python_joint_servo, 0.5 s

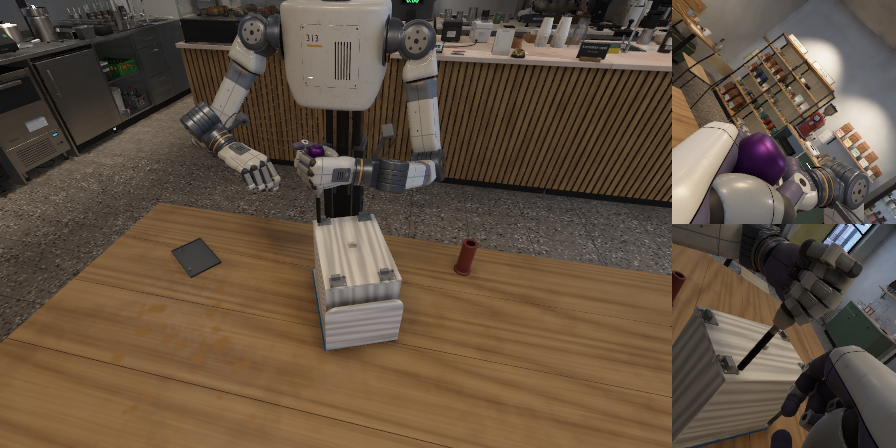R joints 19 29 -19 117 70 -73 -31, 472 -82 270, 12 32 -94, 33 88 34, 4, tips 17 33 106, 18 61 108, 6 44 74, -10 40 66, -21 39 60. L joints 12 15 -15 107 103 -58 24, 450 -8 379, -44 -89 10, -90 43 -8, 0, tips 36 -65 102, 20 -35 71, 6 -34 70, -9 -32 64, -22 -31 61. Torso joints 799. Base. Camera 1103 223 712, -77 -16 -62, -21 98 0
right.servo_j([0.337, 0.511, -0.323, 2.046, 1.228, -1.273, -0.545])
right.gripper.move(0.004)
right.move_thumb(0.017, 0.033, 0.106)
right.move_index(0.018, 0.061, 0.108)
right.move_middle(0.006, 0.044, 0.074)
right.move_ring(-0.010, 0.040, 0.066)
right.move_little(-0.021, 0.039, 0.060)
left.servo_j([0.216, 0.260, -0.267, 1.870, 1.798, -1.016, 0.412])
left.gripper.move(0.000)
left.move_thumb(0.036, -0.065, 0.102)
left.move_index(0.020, -0.035, 0.071)
left.move_middle(0.006, -0.034, 0.070)
left.move_ring(-0.009, -0.032, 0.064)
left.move_little(-0.022, -0.031, 0.061)
torso.move(0.799)
base.move(0.000, 0.000, 0.000)

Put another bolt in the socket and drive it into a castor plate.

right.servo_j([0.336, 0.511, -0.323, 2.047, 1.228, -1.272, -0.545])
right.move_index(0.018, 0.060, 0.108)
right.move_middle(0.006, 0.043, 0.074)
right.move_ring(-0.010, 0.040, 0.065)
left.servo_j([0.219, 0.262, -0.269, 1.864, 1.795, -1.017, 0.409])
left.move_thumb(0.034, -0.070, 0.099)
left.move_index(0.022, -0.042, 0.053)
left.move_middle(0.007, -0.045, 0.057)
left.move_ring(-0.010, -0.042, 0.056)
left.move_little(-0.022, -0.040, 0.050)
